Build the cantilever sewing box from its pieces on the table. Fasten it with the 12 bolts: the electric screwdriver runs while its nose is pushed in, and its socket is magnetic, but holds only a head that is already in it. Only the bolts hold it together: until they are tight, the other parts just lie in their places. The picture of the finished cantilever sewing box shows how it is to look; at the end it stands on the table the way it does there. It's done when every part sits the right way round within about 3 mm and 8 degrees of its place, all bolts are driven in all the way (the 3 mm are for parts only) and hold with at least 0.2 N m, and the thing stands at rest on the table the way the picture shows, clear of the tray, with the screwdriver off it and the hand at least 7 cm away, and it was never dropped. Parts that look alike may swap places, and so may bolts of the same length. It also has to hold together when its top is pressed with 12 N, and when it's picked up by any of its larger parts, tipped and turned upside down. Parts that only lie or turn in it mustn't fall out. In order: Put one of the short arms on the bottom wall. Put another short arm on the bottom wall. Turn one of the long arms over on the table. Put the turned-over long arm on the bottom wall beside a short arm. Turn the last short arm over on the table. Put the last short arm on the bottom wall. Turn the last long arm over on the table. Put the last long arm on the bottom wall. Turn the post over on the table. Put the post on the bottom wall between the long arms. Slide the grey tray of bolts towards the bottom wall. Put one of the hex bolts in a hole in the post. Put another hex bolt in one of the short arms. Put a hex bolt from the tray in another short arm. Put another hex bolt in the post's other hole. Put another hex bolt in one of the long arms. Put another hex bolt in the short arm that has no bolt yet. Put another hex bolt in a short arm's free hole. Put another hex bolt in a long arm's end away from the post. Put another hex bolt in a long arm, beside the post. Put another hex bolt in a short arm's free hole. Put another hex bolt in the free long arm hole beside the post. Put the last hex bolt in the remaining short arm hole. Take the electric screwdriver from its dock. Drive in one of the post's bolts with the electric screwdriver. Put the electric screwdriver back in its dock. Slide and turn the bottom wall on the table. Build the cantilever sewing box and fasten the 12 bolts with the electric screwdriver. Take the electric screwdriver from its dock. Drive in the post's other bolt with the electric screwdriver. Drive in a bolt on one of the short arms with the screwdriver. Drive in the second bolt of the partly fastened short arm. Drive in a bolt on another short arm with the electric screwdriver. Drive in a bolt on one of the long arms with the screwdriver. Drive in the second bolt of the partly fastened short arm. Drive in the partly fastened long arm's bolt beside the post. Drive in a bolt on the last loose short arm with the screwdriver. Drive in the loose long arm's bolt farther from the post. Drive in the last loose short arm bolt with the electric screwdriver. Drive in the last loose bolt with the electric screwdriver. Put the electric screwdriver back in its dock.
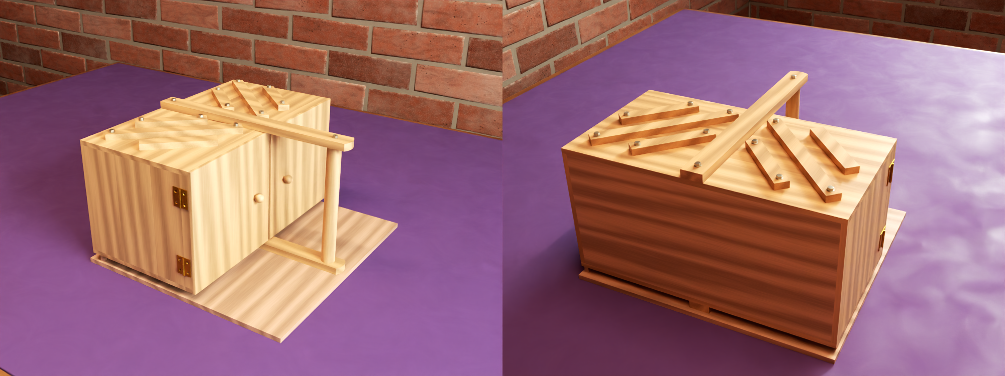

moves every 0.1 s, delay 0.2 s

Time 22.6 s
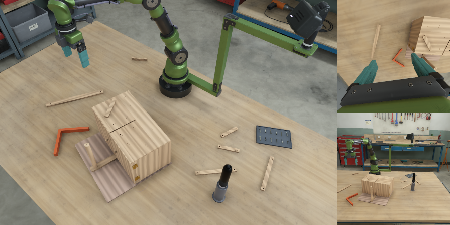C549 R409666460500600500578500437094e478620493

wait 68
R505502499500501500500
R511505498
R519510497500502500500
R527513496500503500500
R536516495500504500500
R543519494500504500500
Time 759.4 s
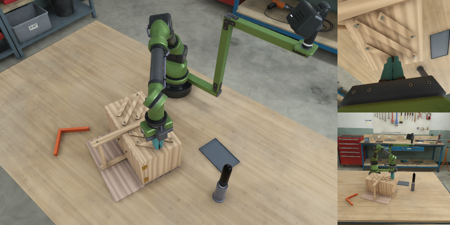C549 R487701385500600499588500548006e490630462

R500499501
R500499500
hold
hold
hold
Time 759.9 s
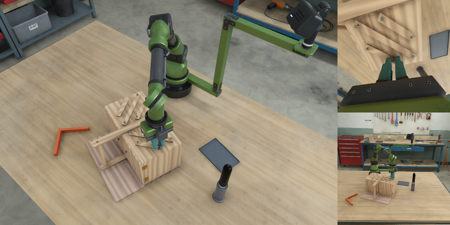C549 R487700385500600500588500548014e490630462

hold
hold
hold
hold
hold
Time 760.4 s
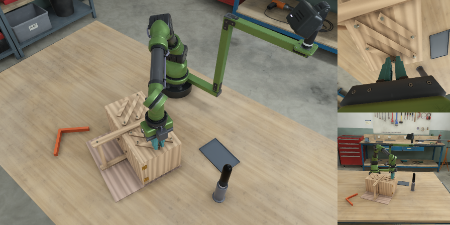C549 R487700385500600500588500548014e490630462

hold
hold
hold
hold
hold
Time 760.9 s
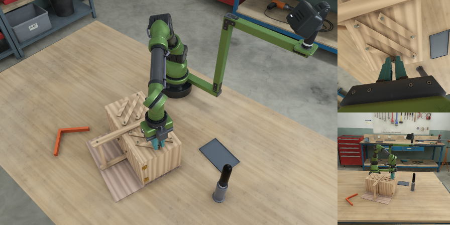C549 R487700385500600500588500548014e490630462

hold
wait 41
R500499500
R500497500
R501494500501498500500
R501492500502496501500
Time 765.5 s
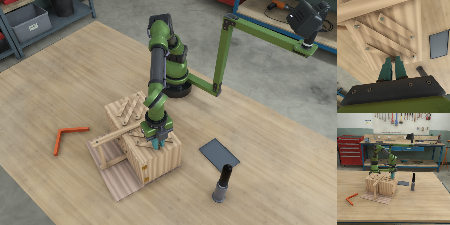C549 R487700385500600500588500548014e490630462

R503491501504492503500
R504490501507488505500
R506489501509484507500
R508490501510481508500
R510489500510479510500
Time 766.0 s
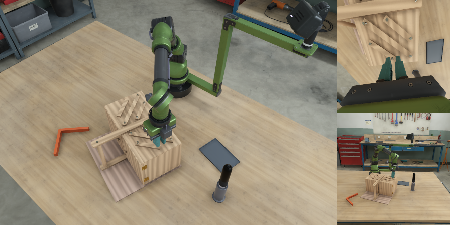C549 R489695386494600508580500561014e492631459

R512487500510478511500
R514486499509477512500
R517485498508477513500
R518485497506478514500
R519485497505478514500
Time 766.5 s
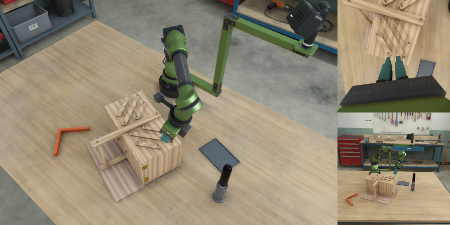C549 R496687385466592517545500589014e504636452

R520484497504478514500
R522484496503478515540
R524486494502477515540
R524487493501477515540
R524487493499478515540e511494509
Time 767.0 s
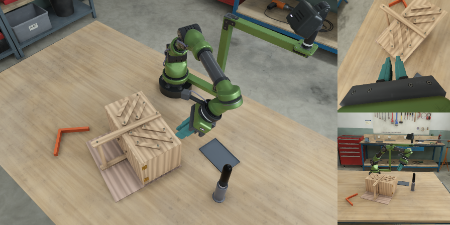C549 R508679383438578502504500600022e517635455

R525488493498478514500e504494509
R526491493497478514500e501493508
R527494493495478514500
R526499493494478514500e498494508
R525503492493478513500
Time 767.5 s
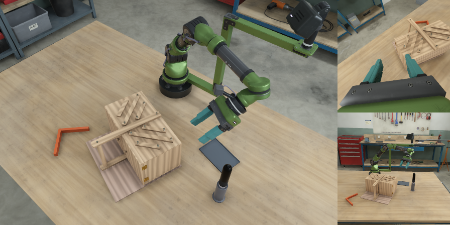C549 R520674380425560473467500594062e520633459

R524506492492478512500
R525510492491477512500
R523515493490478511500
R521520494489478510500
R520525495489478509500
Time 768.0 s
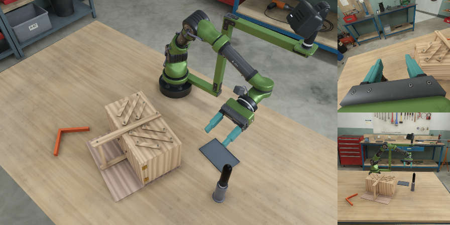C549 R534677376432535435431500572062e520630463

R520530495488478508500e501507490
R518536496489479506500
R514540497490481505500
R510538497491485503500
R507534498493490502500
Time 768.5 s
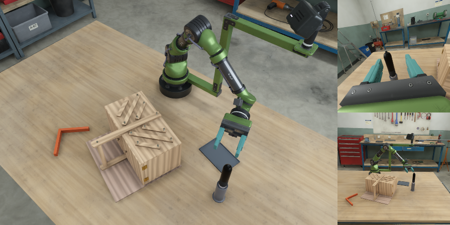C549 R545695373464507407407500536062e523634458

R504527499496494501500
R502519500
R500510500
hold
R500501499
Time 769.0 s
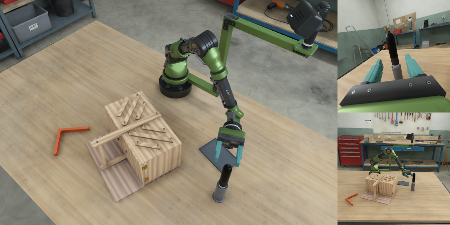C549 R547708373474500403403501526062e528642451

hold
R500500500
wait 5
R500500498500501500500
R499501495500504500500
R498502490500509500489e503512491
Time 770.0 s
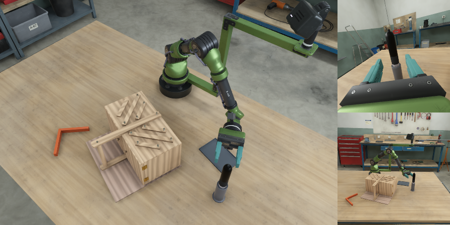C549 R547708372474500404404501526062e528643451

R496504485500515500500e503521485
R495505481500519500500
R495506480500520500500e515530486
R496506483500517500500e512530487
R498505488500512500500
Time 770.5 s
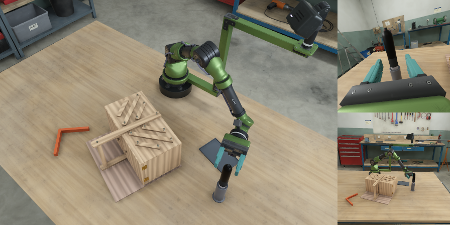C549 R545710365451500413413501549054e532654445

R500502493500507500500e504515494
R500500497
hold
hold
hold
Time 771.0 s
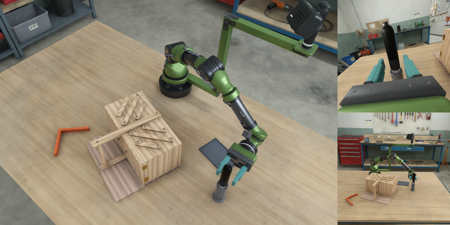C549 R544712360437500422422500563051e534661442

hold
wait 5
R498501498
R496501495
R493500492
R492500490
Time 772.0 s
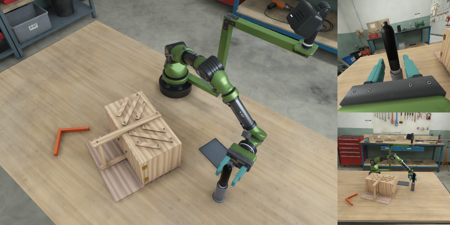C549 R543712359437500422422501563051e534661441

R491500489
R491500489
R493500491
R495500494
R497500497
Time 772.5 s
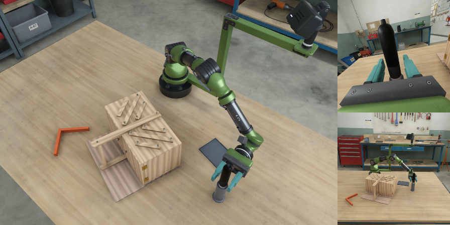C549 R539712354437500422422501563051e532662440

R499500499
hold
R500500500500500500460
R500500500500500500460
R500500500500500500460
R500500500500500500460
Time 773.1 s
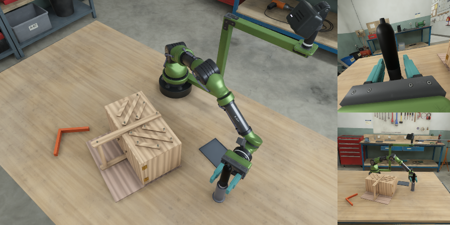C549 R538712353437500422422501563044e531663439

R500500500500500500466
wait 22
R500498500
R500495500
R500489500
R500483500
R500479500
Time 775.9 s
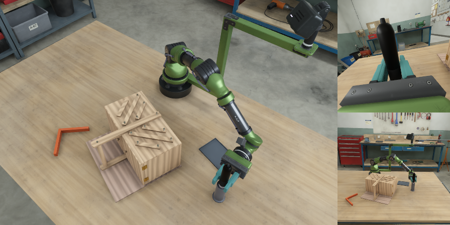C549 R538711353437500422422500563034e531661440

R500475500e494487504
R500471499
R499466499
R499466500
R499468500
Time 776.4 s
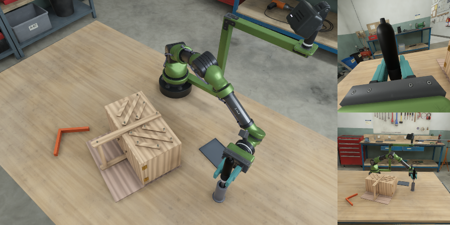C549 R538700353437500422422501563034e528655442

R500475500
R500482501
R500491501
hold
R500499500
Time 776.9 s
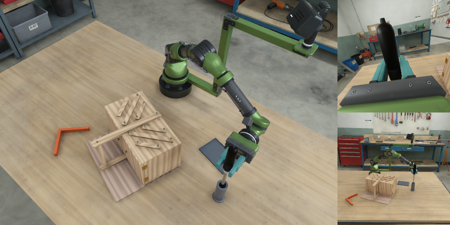C549 R538684353437500422422501563034e526647447

hold
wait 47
R499498501500501500500
R497494503500502500500
R494488507500505500500e498495503
R488483514500508500500
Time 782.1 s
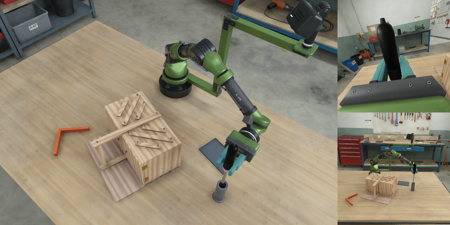C549 R538683354436500423423501564034e526647447

R482478520500511500500
R476476528500513500500
R471476533500514500500
R467479536500513500500e489478519
R466483537500512500500
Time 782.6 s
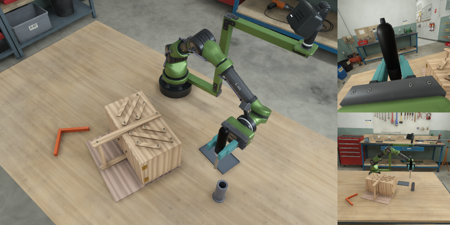C549 R528673364424500435435501576034e525641452

R465484537500512500500
R466484537500511500500
R466486537500511500500
R465487537500511500500
R465488538500511500500
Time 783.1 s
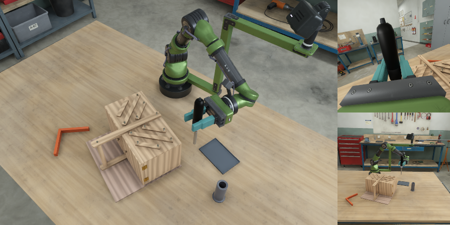C549 R508663386411500454454501589034e518627467

R466489539500512500500
R466491540501513500500e487488523
R466493540501513500500
R468496539500514500500
R470499536500515500500
